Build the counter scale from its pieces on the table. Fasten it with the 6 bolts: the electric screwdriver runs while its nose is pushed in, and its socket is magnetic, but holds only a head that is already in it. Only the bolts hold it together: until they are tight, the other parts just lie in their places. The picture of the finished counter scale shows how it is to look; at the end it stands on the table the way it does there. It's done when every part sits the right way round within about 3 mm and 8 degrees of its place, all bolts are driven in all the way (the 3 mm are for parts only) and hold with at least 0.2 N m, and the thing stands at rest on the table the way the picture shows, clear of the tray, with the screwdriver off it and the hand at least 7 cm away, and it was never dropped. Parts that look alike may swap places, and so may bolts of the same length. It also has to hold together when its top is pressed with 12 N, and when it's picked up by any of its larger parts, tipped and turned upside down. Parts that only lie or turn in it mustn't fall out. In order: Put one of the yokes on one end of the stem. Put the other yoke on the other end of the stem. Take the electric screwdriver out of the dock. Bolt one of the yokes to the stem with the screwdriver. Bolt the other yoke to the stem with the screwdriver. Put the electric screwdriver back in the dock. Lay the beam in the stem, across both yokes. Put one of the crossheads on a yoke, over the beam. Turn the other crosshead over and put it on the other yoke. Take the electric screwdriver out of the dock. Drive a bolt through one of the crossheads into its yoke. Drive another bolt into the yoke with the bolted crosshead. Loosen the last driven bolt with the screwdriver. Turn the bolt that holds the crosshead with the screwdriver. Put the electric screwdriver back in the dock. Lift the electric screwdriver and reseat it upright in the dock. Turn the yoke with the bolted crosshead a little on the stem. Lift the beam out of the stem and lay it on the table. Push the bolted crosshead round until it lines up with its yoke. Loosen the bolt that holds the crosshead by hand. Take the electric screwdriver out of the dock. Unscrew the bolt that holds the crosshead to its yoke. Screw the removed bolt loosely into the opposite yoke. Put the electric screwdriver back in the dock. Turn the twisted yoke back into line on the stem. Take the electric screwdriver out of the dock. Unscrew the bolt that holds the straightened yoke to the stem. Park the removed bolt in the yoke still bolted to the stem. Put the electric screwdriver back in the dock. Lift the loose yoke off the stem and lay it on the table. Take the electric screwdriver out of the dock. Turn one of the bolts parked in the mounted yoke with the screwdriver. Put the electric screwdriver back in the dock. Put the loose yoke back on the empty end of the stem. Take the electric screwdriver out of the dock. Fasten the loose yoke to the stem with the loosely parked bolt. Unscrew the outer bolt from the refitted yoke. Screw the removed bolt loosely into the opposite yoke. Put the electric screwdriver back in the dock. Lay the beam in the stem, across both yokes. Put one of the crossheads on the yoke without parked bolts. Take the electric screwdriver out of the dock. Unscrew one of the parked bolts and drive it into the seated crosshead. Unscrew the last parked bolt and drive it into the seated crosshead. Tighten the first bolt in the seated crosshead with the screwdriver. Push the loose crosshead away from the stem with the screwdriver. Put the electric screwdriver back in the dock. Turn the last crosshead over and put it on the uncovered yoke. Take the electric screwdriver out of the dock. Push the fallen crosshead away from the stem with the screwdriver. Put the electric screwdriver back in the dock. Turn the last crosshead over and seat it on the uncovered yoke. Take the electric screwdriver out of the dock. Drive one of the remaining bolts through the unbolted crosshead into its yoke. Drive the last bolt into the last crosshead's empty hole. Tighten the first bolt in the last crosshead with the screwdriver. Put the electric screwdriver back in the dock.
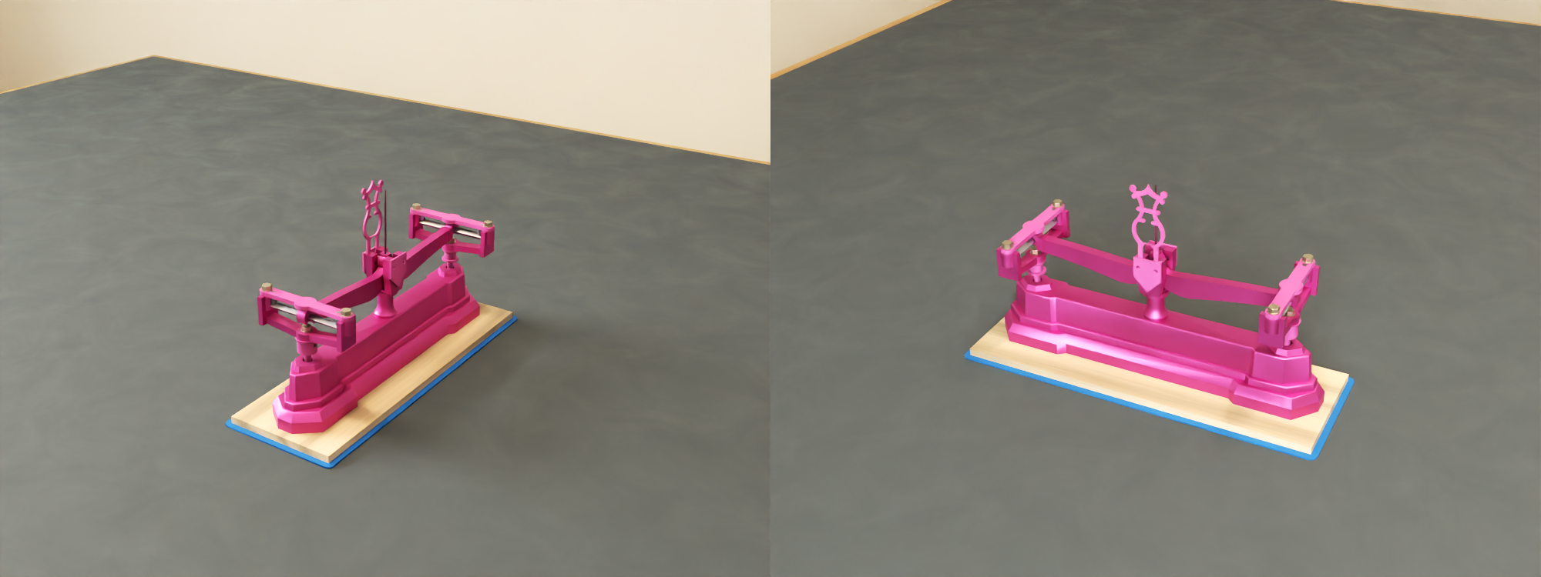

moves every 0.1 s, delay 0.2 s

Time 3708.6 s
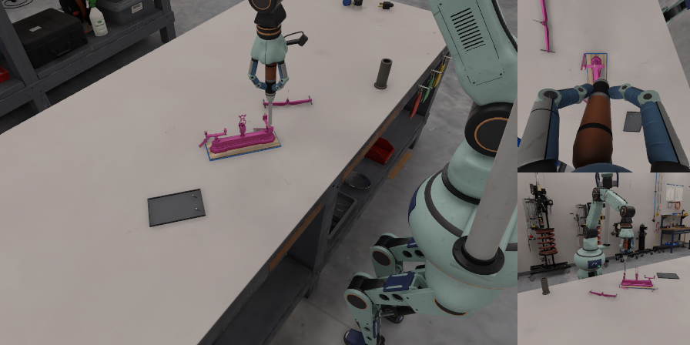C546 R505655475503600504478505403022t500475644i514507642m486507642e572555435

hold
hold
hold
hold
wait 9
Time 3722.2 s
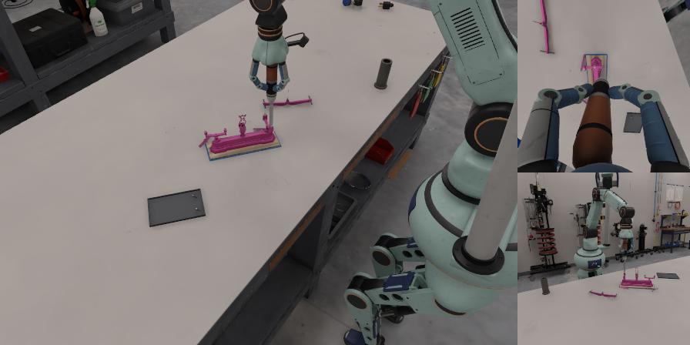C546 R505656475503600504478505403022t500475644i514507642m486507642e572555436

hold
hold
hold
hold
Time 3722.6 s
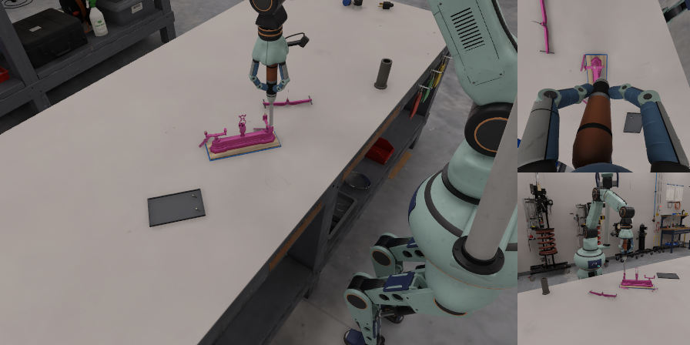C546 R505656475503600504478505403022t500475644i514507642m486507642e572555436

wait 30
Rm520482483
hold
hold
hold
hold
hold
hold
hold
hold
hold
hold
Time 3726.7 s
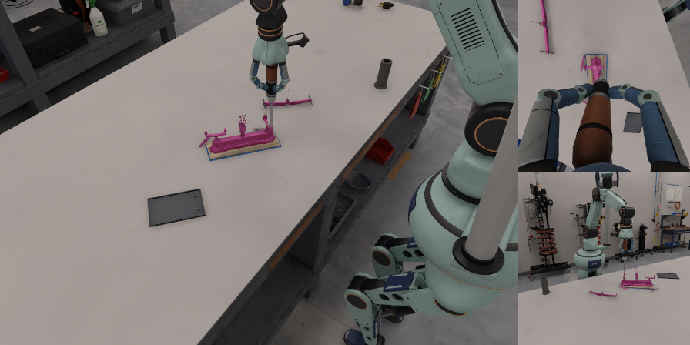C546 R505656475503600504478505403022t500475644i514507642m486507642e572555436

hold
hold
hold
hold
hold
hold
hold
hold
hold
hold
hold
hold
hold
hold
hold
hold
hold
hold
hold
Rm520483483
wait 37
R500500499
R500501499
R500503500
R501505500
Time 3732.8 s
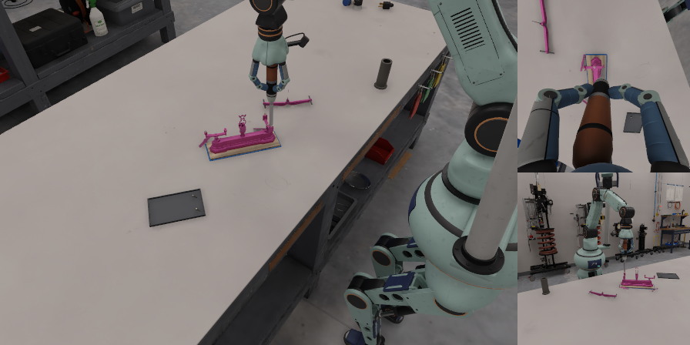C546 R505656475503600504478505403022t500475644i514507642m486507642e572555436

R501506500t500528485
R500505500
hold
R500504500
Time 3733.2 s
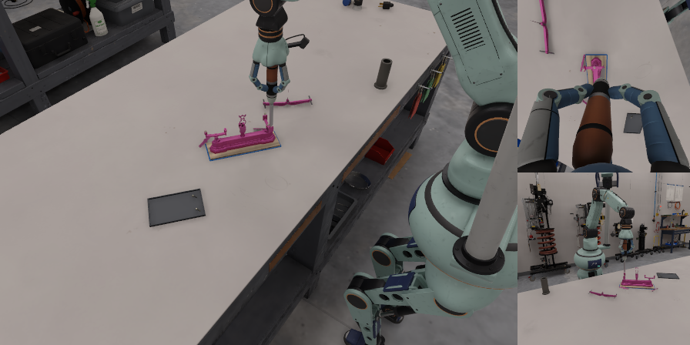C546 R506657475503600504478505403022t500475644i514507642m486507642e572555436

R501503500
R501499500
R500496500
hold
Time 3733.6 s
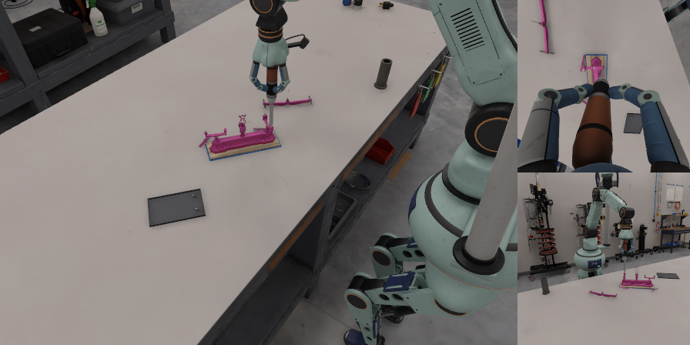C546 R506657475503600504478505403022t500475644i514507642m486507642e572555435

Rt500528484
hold
hold
hold
hold
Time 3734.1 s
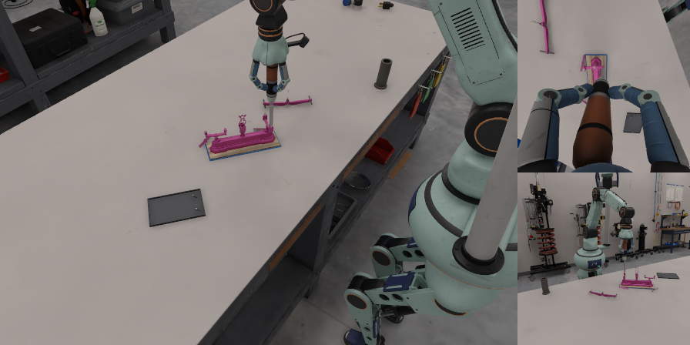C546 R506656475503600504478505403022t500475644i514507642m486507642e572555436

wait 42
Rm520482484
hold
hold
hold
hold
hold
hold
hold
hold
hold
hold
hold
hold
hold
hold
hold
Ri481483484
hold
hold
hold
hold
hold
hold
hold
hold
hold
hold
R500498500
R500497500
R500494500
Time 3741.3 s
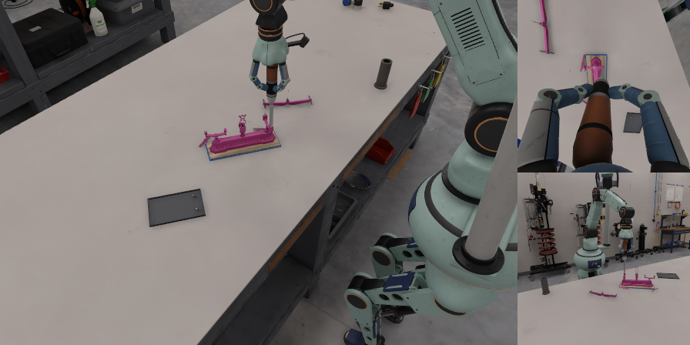C546 R506656475503600504478505403022t500475644i514507642m486507642e572555436

R500491500
R500489500
R500488500
R500488500
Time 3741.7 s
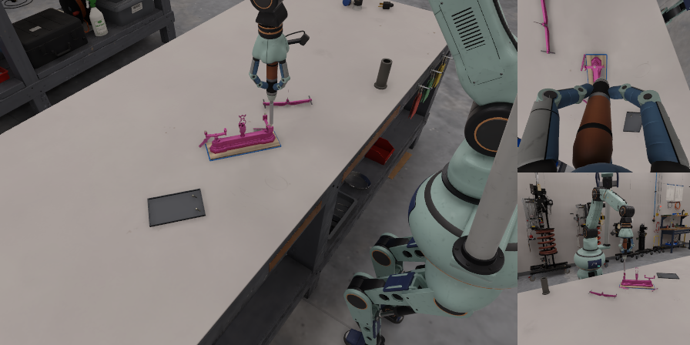C546 R506654475503600504478505403022t500475644i514507642m486507642e573554435

R499490500
R499494500499500500500
R499497500
hold
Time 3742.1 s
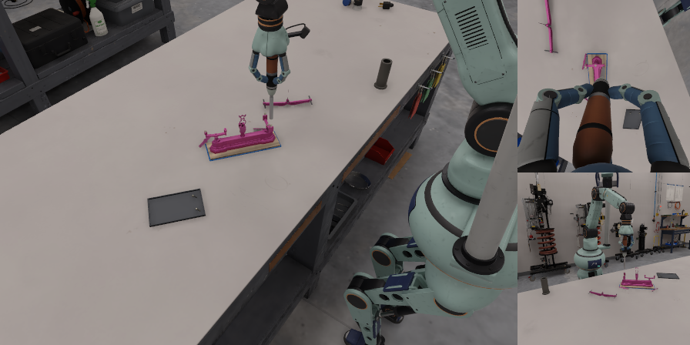C546 R505650475503600504478505403022t500475644i514507642m486507642e574553434

hold
Rm520482483
hold
hold
hold
hold
hold
hold
hold
hold
hold
hold
hold
hold
hold
hold
hold
hold
hold
hold
hold
hold
hold
hold
Rt500528485
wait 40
R500498499
R500495499
R501491500
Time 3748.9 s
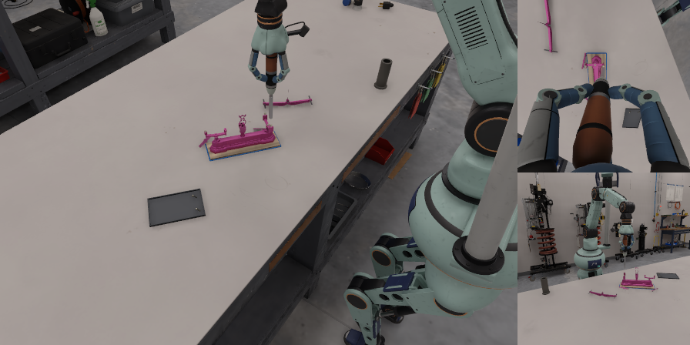C546 R505649475503600503478504403022t500475644i514507642m486507642e574553435

R503487503500501500500
R507484506500502500500
R514482512500504500500
R521483519499506500500
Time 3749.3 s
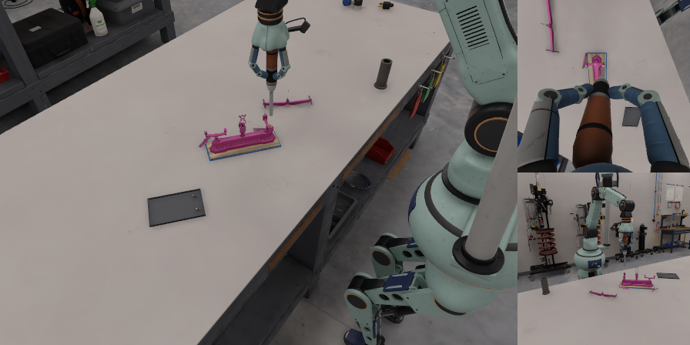C546 R506645476503600503477504403022t500475644i514507642m486507642e576552434

R529487526499508499500
R534491531499510499500
R538494532499511499500
R539495533500511498500
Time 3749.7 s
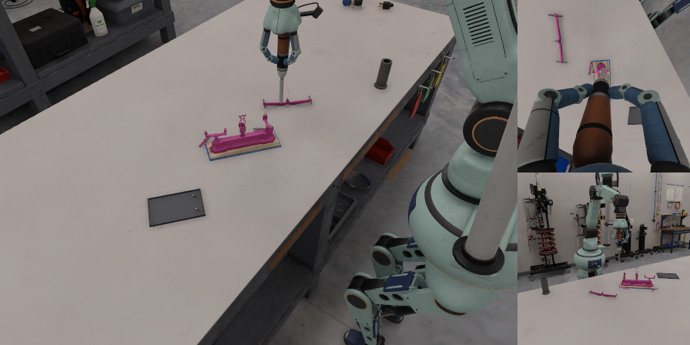C546 R516639485504600502467503406022t500475644i514507642m486507642e582549436

R540495534501511498500
R540496534501512499500
R540497534500512499500
R539498533500512498500
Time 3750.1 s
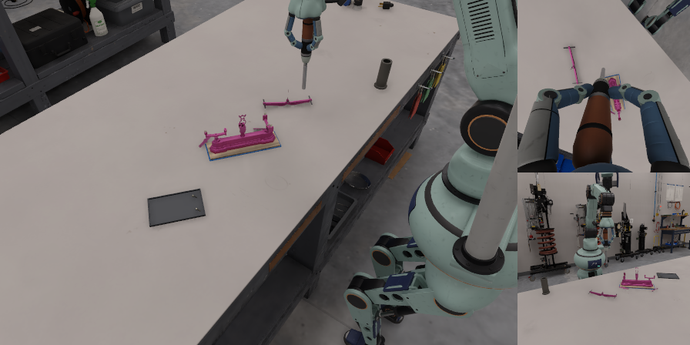C546 R533637500505600500451503413022t500475644i514507642m486507642e588548440

R539499532501512498500
R539500531501511499500i481484485
R540500532501511499500
R541501533501511499500
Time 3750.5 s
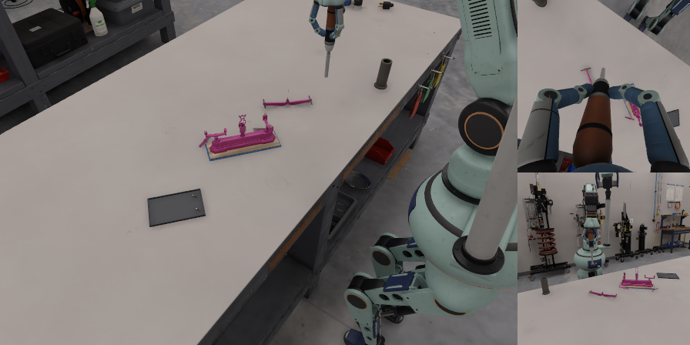C546 R549637513507600499438503422022t500475644i514507642m486507642e590549444

R541500534501511499500
R541500534501510499500
R542501532502510499500
R542503531502510500500
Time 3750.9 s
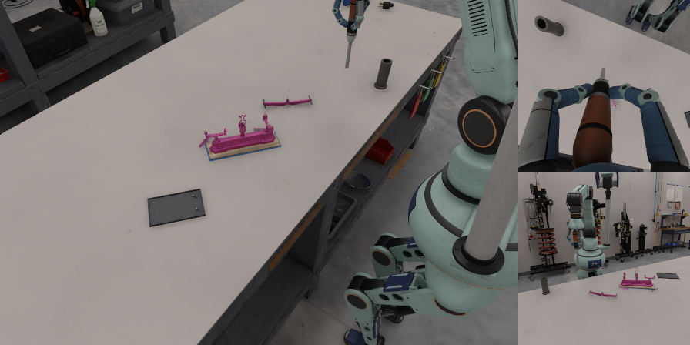C546 R569637530507600498424504435022t500475644i514507642m486507642e596552454

R541504530502510500500
R541506530502509500500
R541506531502509500500
R539506530502508500500
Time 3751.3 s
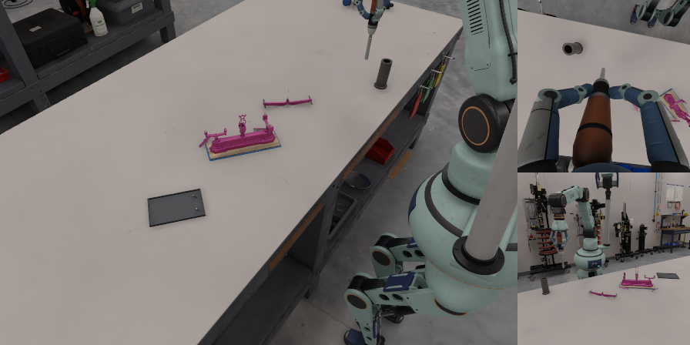C546 R587639544507600499415505448022t500475644i514507642m486507642e601557463

R534507526501507501500
R528507522501505501500
R520506516501504500500
R512504509500502500500
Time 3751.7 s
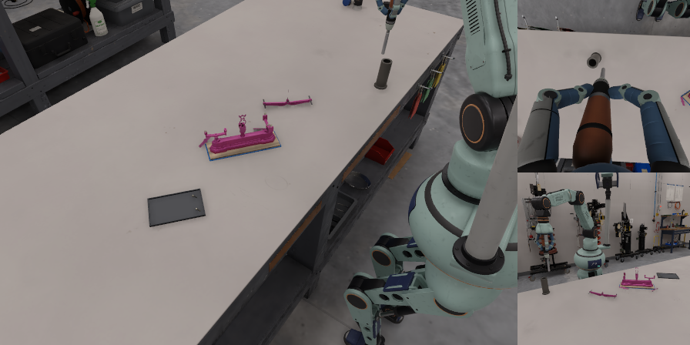C546 R602642555505600500410505457022t500475644i514507642m486507642e606562470

R506502503
hold
hold
hold
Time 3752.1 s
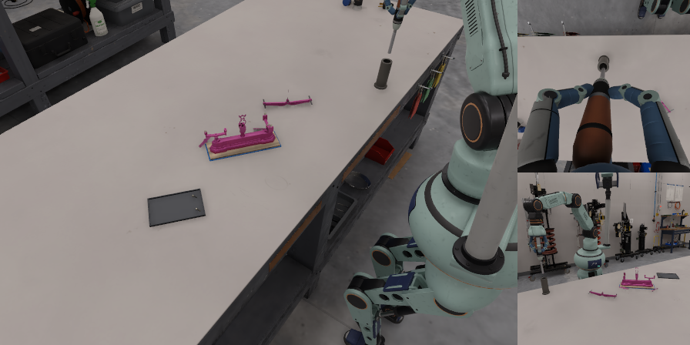C546 R608644560504600500408504460022t500475644i514507642m486507642e609566475

hold
hold
hold
hold
hold
hold
hold
hold
hold
Rm521482482
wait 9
R500500500
R500502500
R500504500
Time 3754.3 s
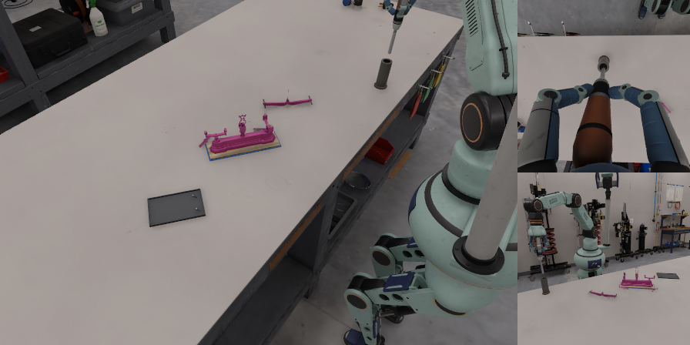C546 R608644560505600500408504460022t500475644i514507642m486507642e609566475

R500505501
R500505501
R500504500
R500504499
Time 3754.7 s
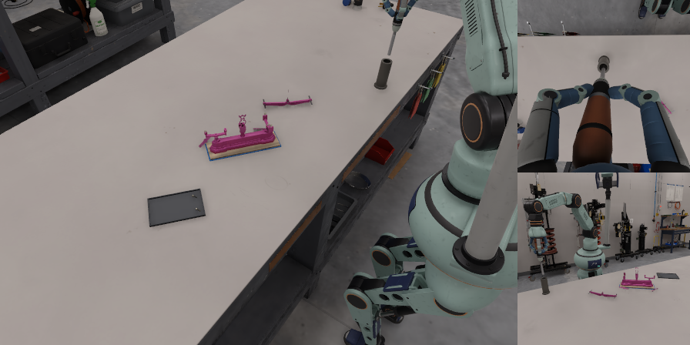C546 R608646560505600500408504460022t500475644i514507642m486507642e609566475

R500505499
R500505500
R500505501
R500505500
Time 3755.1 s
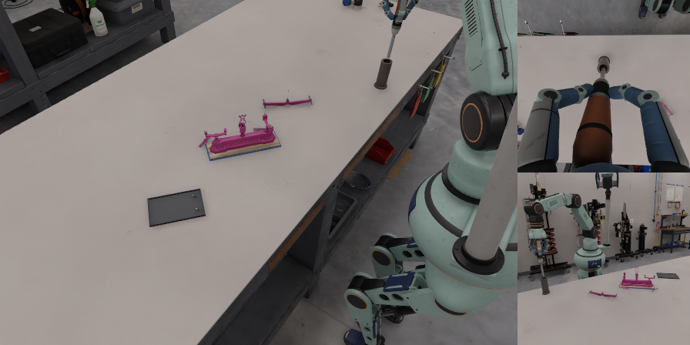C546 R608649560505600500408504460022t500475644i514507642m486507642e609567475

R500504500
R500504500
R500504500
R500504500
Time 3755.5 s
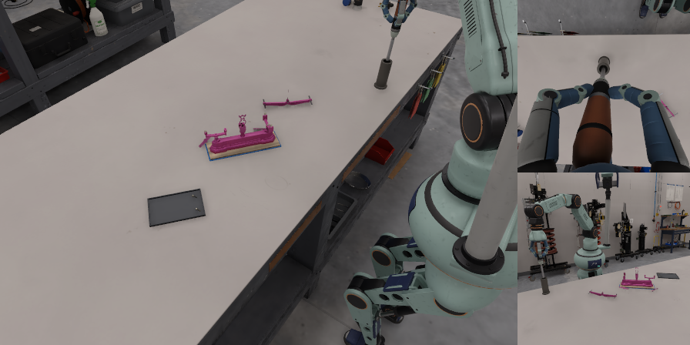C546 R608651561505600500408504460022t500475644i514507642m486507642e609568476

R500504500
R500504500
R500504500
R500503500
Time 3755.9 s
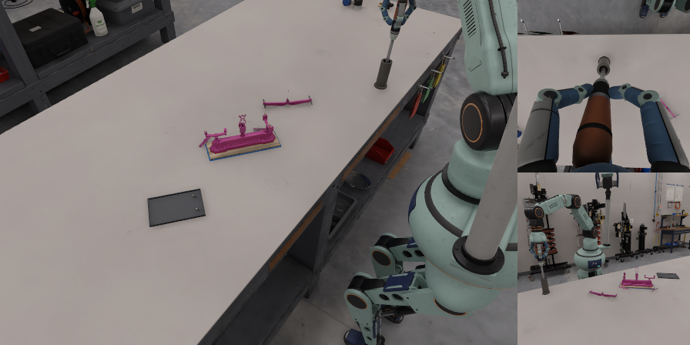C546 R608654561505600500408504460022t500475644i514507642m486507642e608568477

R500501500
hold
hold
hold
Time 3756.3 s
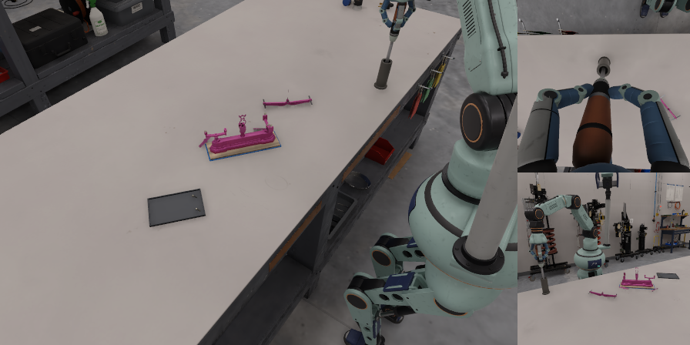C546 R608655561505600500408504460022t500475644i514507642m486507642e608568477

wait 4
R500500500
R500503500
R500508500
R500513499
R501518499
R501523499
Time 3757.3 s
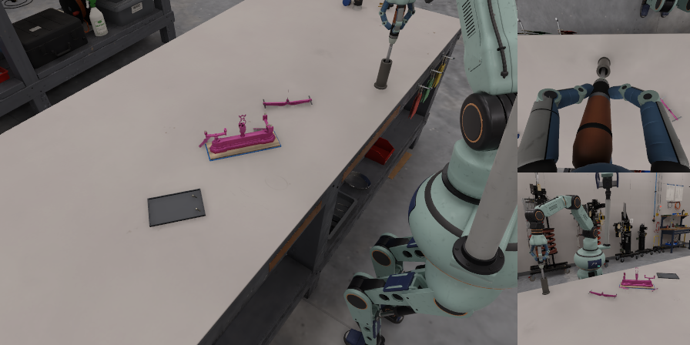C546 R608659561505600500408504460022t500475644i514507642m486507642e608569478

R500526500
R500523500
R500518500
R500513500
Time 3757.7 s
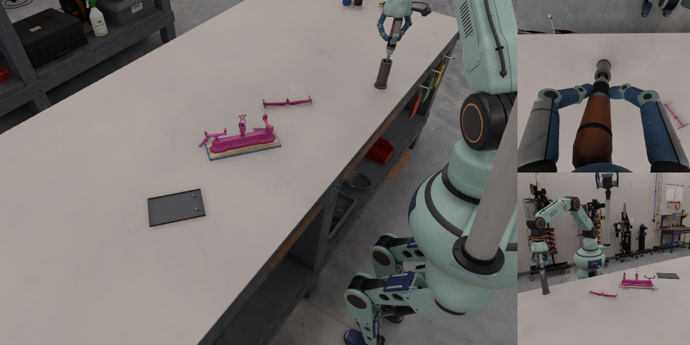C546 R608669561505600500408504460022t500475644i514507642m486507642e608573480

R500507501
R499503500
hold
hold
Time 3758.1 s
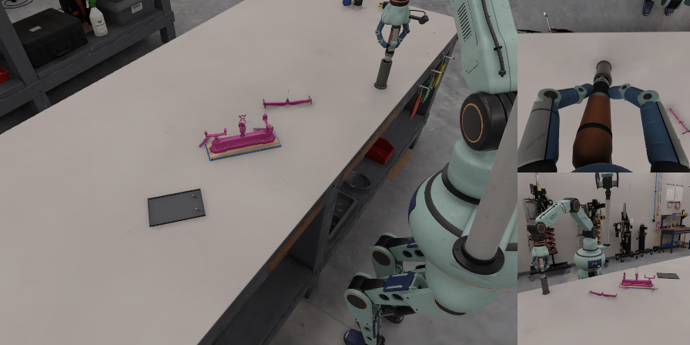C546 R608674561505600500408504460022t500475644i514507642m486507642e608574482

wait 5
R500500500
R500501500
R500503500
R500504500
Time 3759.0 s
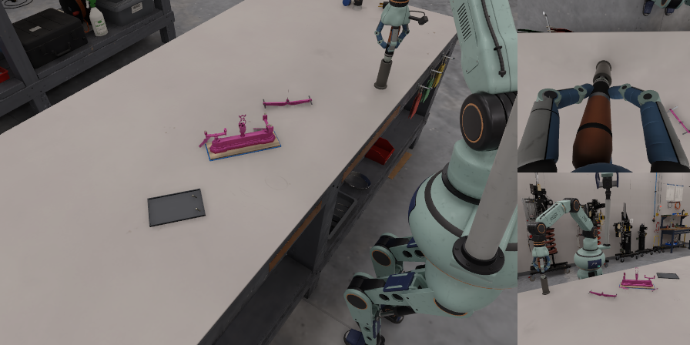C546 R608674561505600500408504460022t500475644i514507642m486507642e608575482

R500504500
R500504500
R500504500
R501504500
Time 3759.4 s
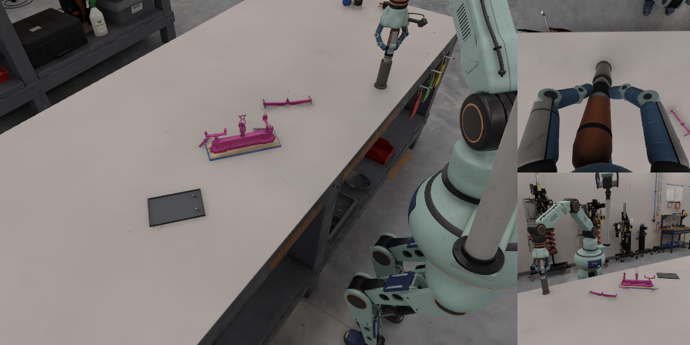C546 R608676561505600500408504460022t500475644i514507642m486507642e608575482

R500499500
hold
hold
R501499500
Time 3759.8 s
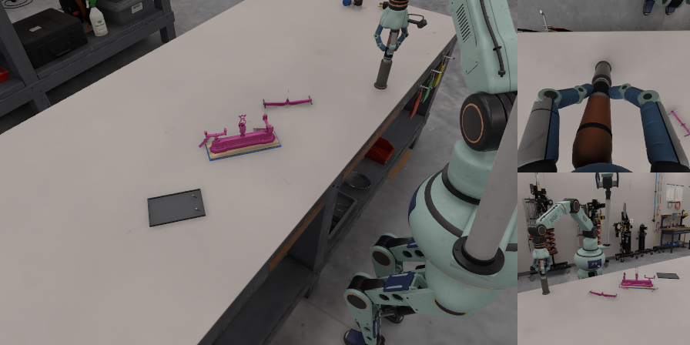C546 R608677561505600500408504460021t500475644i514507642m486507642e608576483

hold
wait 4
R500500500t500522489i485488489m517487487
Rt500508497i495495497m506495497
R501500500t500499500i501500500m499500500
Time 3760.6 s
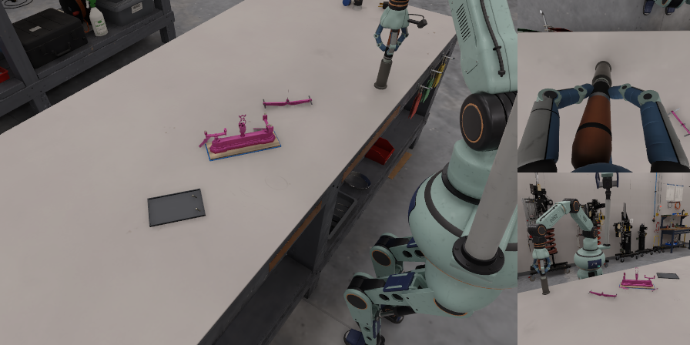C546 R608677561504600500408504460022t500475644i514507642m486508642e608576483

Rt500497500i502501500m497501500
Rt500495500i504502500m496502500
Rt500488501i515509503m485508503
Ri517510504m483510504
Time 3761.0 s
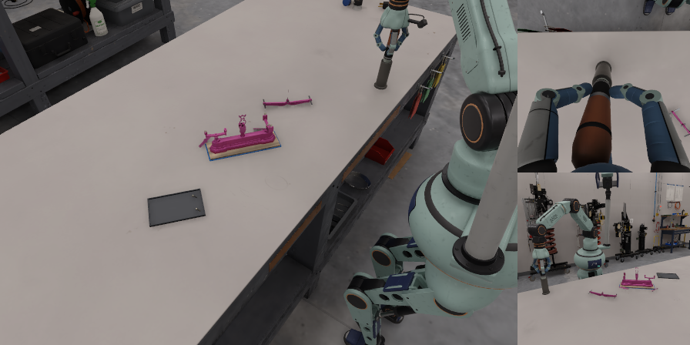C546 R608676561505600500408504460029t500471645i517509643m483510642e608576483

Rt500495501i512507503m488507503
hold
Rt500500501
Ri501501500
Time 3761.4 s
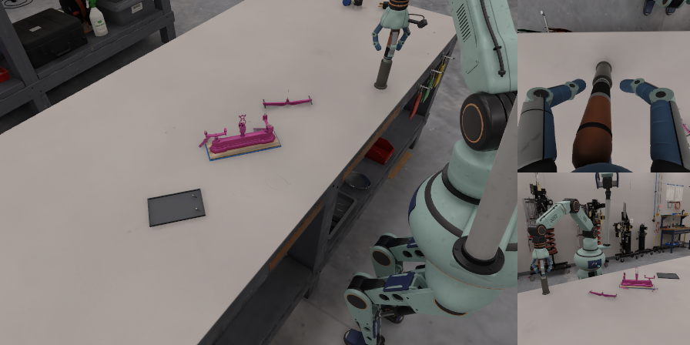C546 R608676561505600500408504460058t500462646i532518646m469518646e608576483

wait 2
R500498500
R500495500
R500489500
R501483500
R500475500
